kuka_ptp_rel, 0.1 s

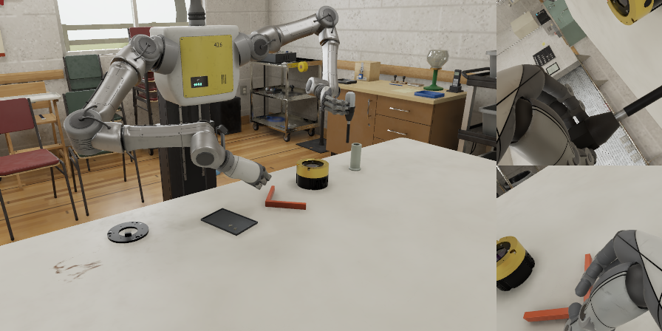R joints 37 52 -55 115 84 -41 41, 511 -56 105, -51 60 -62, 83 52 -17, 2, tips 17 37 122, 19 64 124, 7 47 80, -11 43 71. L joints 5 108 -60 128 -87 -50 76, 451 409 252, 95 29 -13, -29 96 5, 27, tips 15 -29 134, 26 -73 135, 7 -73 135, -11 -72 131. Torso joints 735. Base. Camera 1480 -739 583, -78 52 -35, 56 83 -2

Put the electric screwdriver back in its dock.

R: PTP_REL {A1 -1.95, A2 3.08, A3 0.69, A4 2.47, A5 -3.60, A6 0.54, A7 2.87}
R: GRIP(2.7)
R: SET_thumb({thumb_x -0.2, thumb_y -0.9, thumb_z 0.0})
R: SET_index({index_x -0.1, index_y 1.0, index_z 0.0})
L: PTP_REL {A1 -0.23, A2 0.73, A3 -0.11, A4 -1.40, A5 -0.71, A6 -0.55, A7 2.11}
L: GRIP(12.3)
